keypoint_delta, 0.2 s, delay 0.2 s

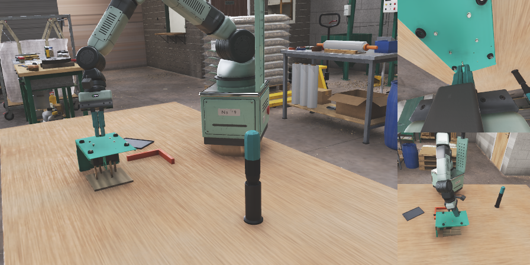R -313 310 1082, 10 92 -37, 97 0 25, 5. Camera 479, -2 29 96, 100 5 0

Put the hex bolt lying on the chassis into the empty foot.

R470497544515464442523464446
